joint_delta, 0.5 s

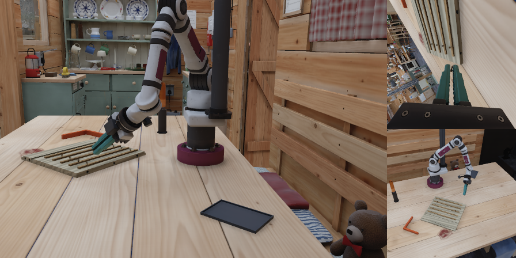R joints -57 40 120 -90 62 66, 340 177 853, 63 -44 -64, -33 60 -73, 6. Camera 188 1221 1149, -13 -97 -22, -99 12 2

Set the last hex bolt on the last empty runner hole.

R701514400583439605494
